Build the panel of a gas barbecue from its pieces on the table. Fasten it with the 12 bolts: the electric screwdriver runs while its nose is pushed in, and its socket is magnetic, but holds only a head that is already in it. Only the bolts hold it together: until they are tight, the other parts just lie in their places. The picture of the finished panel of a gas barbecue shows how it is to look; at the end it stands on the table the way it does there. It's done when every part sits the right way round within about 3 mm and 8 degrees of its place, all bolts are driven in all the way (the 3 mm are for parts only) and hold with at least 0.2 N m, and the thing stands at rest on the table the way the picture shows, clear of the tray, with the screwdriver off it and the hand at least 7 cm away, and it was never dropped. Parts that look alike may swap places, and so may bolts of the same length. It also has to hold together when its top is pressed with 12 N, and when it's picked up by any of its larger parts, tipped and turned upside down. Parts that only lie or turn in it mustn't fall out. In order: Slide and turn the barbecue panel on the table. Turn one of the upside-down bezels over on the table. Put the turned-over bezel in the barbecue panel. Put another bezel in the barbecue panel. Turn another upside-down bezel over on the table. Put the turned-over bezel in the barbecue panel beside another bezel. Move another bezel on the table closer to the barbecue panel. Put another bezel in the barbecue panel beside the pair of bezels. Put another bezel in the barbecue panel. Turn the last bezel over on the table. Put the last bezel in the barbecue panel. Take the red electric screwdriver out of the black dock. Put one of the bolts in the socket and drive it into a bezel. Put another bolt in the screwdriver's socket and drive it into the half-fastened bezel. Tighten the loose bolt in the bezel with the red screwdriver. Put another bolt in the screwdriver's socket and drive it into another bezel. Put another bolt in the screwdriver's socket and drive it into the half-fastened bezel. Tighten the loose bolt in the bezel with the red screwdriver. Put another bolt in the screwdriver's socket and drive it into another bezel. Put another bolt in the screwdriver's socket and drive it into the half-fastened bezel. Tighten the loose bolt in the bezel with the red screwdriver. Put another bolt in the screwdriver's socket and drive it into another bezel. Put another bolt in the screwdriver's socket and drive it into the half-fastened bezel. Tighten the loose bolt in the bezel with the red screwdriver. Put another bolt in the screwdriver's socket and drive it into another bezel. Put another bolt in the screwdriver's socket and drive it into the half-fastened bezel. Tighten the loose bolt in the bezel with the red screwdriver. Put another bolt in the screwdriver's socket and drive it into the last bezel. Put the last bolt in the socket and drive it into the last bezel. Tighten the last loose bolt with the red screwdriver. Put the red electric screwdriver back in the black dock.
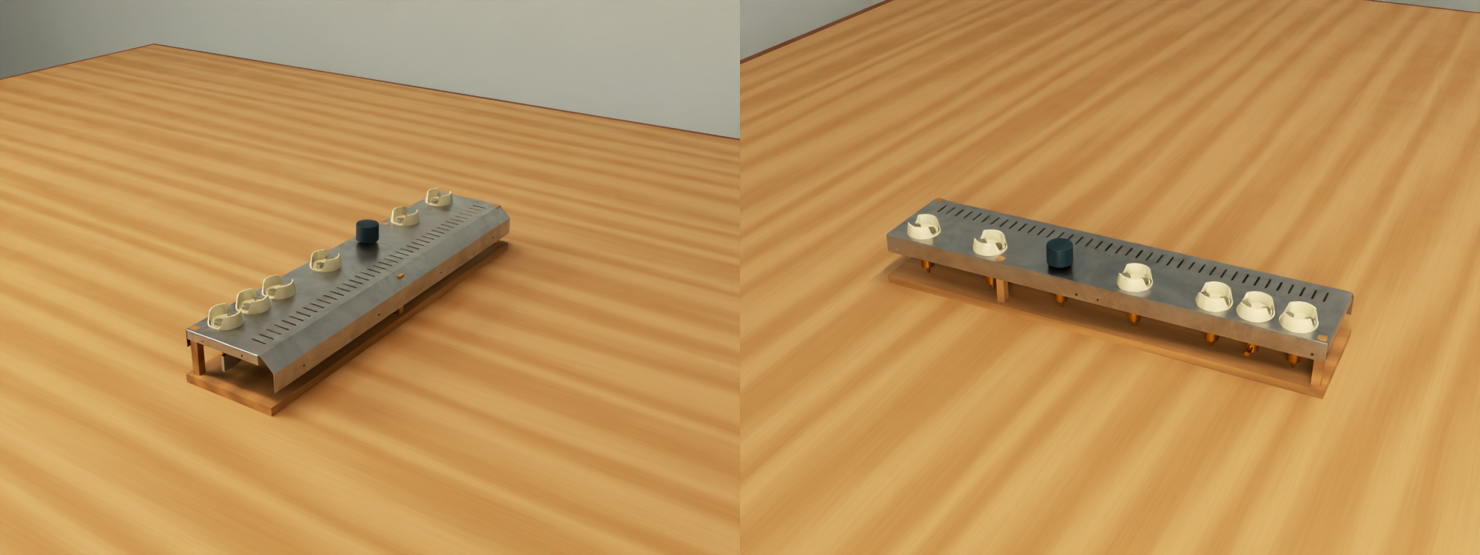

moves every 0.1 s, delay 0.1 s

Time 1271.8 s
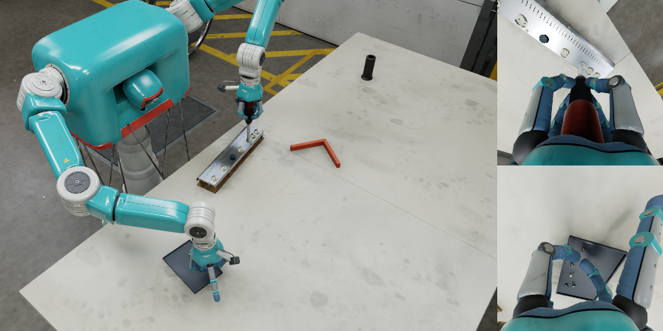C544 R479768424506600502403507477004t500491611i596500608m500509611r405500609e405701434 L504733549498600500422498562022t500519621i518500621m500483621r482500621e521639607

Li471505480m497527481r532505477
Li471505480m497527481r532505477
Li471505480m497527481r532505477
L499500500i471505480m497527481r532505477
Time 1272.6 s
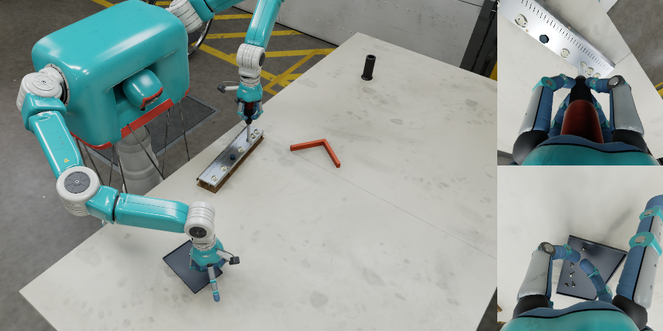C544 R479768424507600502403507477004t500491611i596500608m500509611r405500609e405702434 L504733548498600500422499562022t500519621i518500621m500483621r482500621e521639606

Li471505480m497527482r532505478
Li471505480m497527482r532505478
Li471505480m497527481r532505477
Li471505480m497527481r532505477
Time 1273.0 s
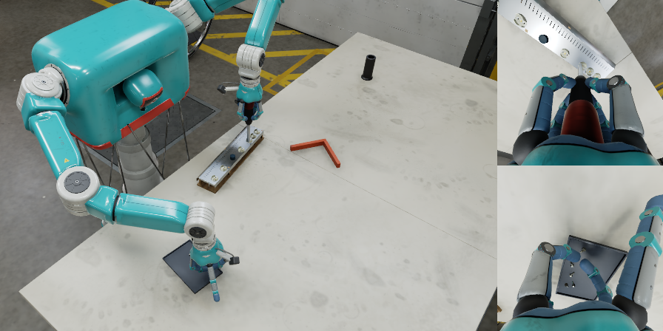C544 R479768424506600502403507477004t500491611i596500608m500509611r405500609e405702435 L504734548498600500422499562022t500519621i518500621m500483621r482500621e521639606

Li471505480m497527481r532505477
L499502500i471505480m497527482r532505478
Li471505480m497527482r532505478
Li471505480m497527482r532505478
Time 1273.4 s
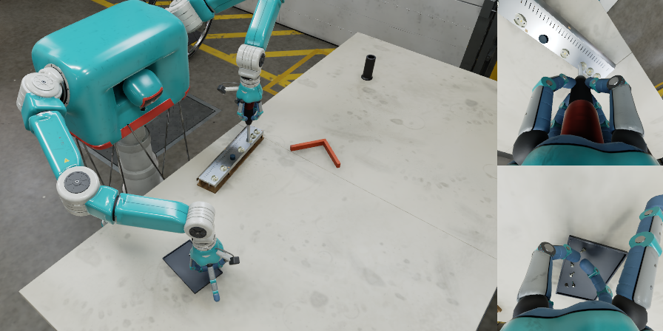C544 R479768424506600502403507477004t500491611i596500608m500509611r405500609e405702435 L504734548498600500422499562022t500519621i518500621m500483621r482500621e521639606

Lt499478487i471505480m497527482r532505478
Li471505480m497527482r532505478
Li471505480m497527482r532505478
Li471505480m497527482r531505479
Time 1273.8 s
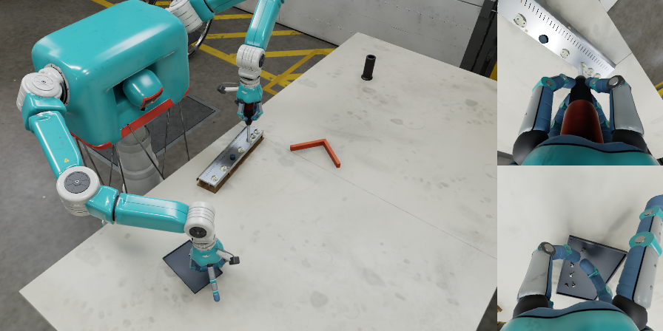C544 R479768424507600502403507477004t500491611i596500608m500509611r405500609e405702435 L504734548498600500422499562022t500519621i518500621m500483621r482500621e521639606

L500501501i471505480m497527482r532505478
Li471505480m497527481r532505477
Li471505480m497527482r532505477
Li471505480m497527482r532505477
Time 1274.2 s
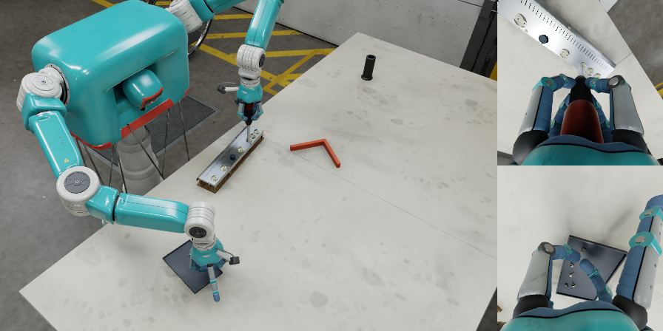C544 R479768424507600502403507477004t500491611i596500608m500509611r405500609e405702434 L504734548498600500422498562022t500519621i518500621m500483621r482500621e521639606

Li471505480m497527482r532505478
Li471505480m497527482r532505478
Li471505480m497527482r532505478
Li471505480m497527481r532505477
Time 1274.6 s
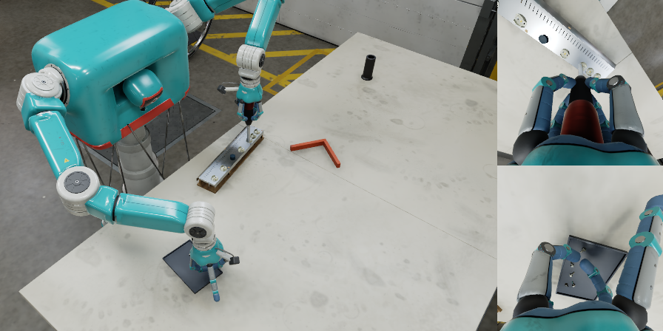C544 R479768424507600502403507477004t500491611i596500608m500509611r405500609e405702434 L504734548498600500422498562022t500519621i518500621m500483621r482500621e521639606

Li471505480m497527481r532505477
Li471505480m497527482r532505478
Li471505480m497527482r532505478
Li471505480m497527481r532505477
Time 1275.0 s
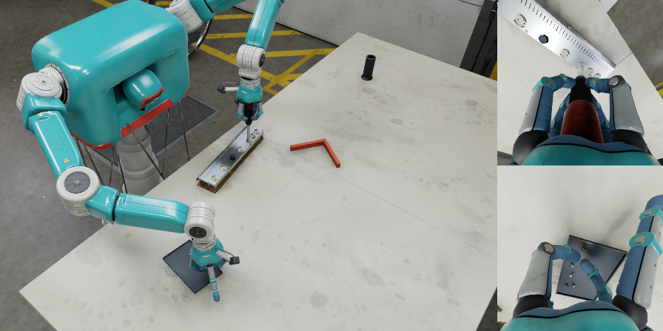C544 R479768424507600502403507477004t500491611i596500608m500509611r405500609e405702434 L504734548498600500422498563022t500519621i518500621m500483621r482500621e521639606

Li471505480m497527481r532505477
Li471505480m497527481r532505477
Li471505480m497527482r532505478
Li471505480m497527482r532505478
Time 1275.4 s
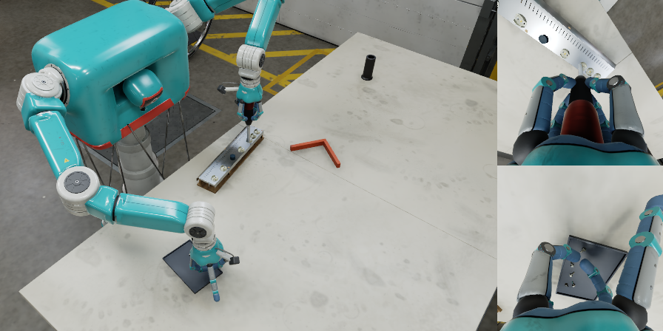C544 R479768424507600502403507477004t500491611i596500608m500509611r405500609e405702434 L504734548498600500422498562022t500519621i518500621m500483621r482500621e521639606

Li471505480m497527481r532505477
Li471505480m497527481r532505477
Li471505480m497527481r532505477
Li471505480m497527482r532505478
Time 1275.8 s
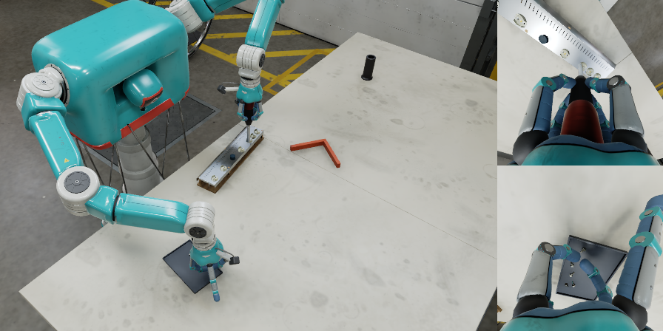C544 R479768424507600502403507477004t500491611i596500608m500509611r405500609e405702434 L504734548498600500422498562022t500519621i518500621m500483621r482500621e521639606

Li471505480m497527482r532505478
Li471505480m497527481r532505477
Li471505480m497527481r532505477
Li471505480m497527481r532505477
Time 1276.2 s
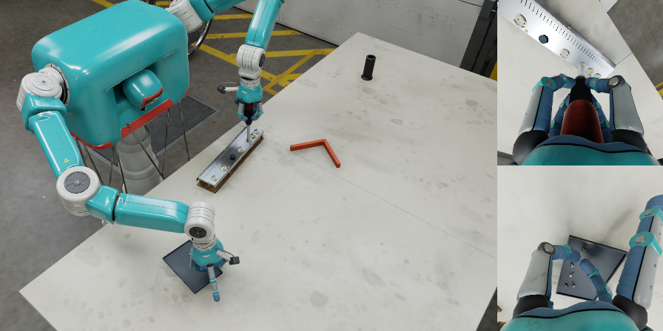C544 R479768424507600502403507477004t500491611i596500608m500509611r405500609e405702434 L504734548498600500422498562022t500519621i518500621m500483621r482500621e521639606

Li471505480m497527482r532505478
Li471505480m497527482r532505478
Li471505480m497527481r532505477
Li471505480m497527481r532505477
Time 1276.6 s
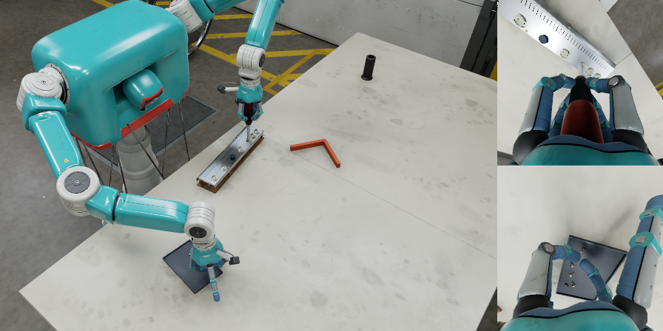C544 R479768424507600502403507477004t500491611i596500608m500509611r405500609e405702434 L504734548498600500422498562022t500519621i518500621m500483621r482500621e521639606

Li471505480m497527481r532505477
Li471505480m497527482r532505478
Li471505480m497527482r532505478
Li471505480m497527481r532505477
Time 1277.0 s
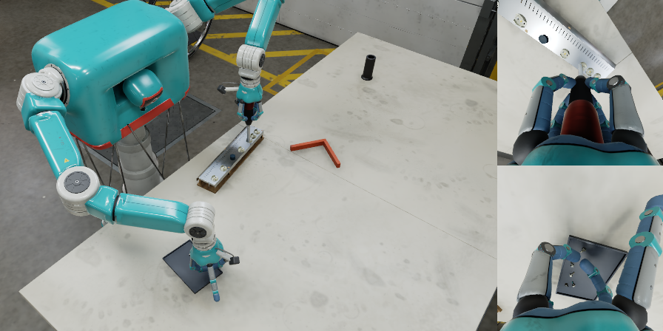C544 R479768424507600502403507477004t500491611i596500608m500509611r405500609e405702434 L504734548498600500422498562022t500519621i518500621m500483621r482500621e521639606

Li471505480m497527481r532505477
Li471505480m497527481r532505477
Li471505480m497527481r532505477
Li471505480m497527481r532505477
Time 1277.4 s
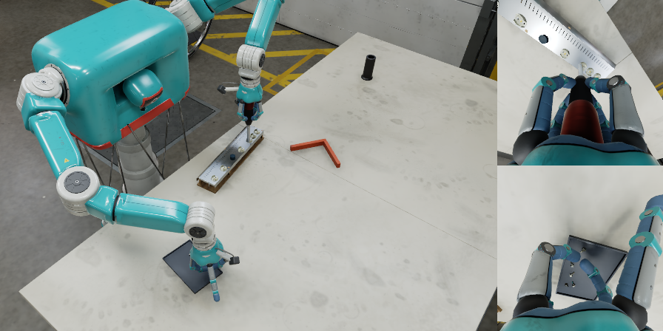C544 R479768424507600502403507477004t500491611i596500608m500509611r405500609e405702434 L504734548498600500422498562022t500519621i518500621m500483621r482500621e521639606

Li471505480m497527481r532505477
Li471505480m497527481r532505477
Li471505480m497527481r532505477
Li471505480m497527481r532505477
